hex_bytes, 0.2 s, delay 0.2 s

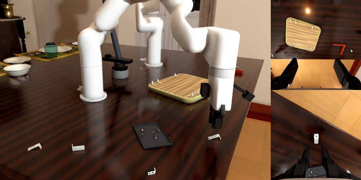R 261 381 739, 0 100 -1, -3 -1 -100, 28. L 292 69 1333, 0 100 -1, 48 1 88, 89. Camera 454, 0 35 93, 100 0 0

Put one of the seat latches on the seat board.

83B7FF847800800800AF4800800800800800800001
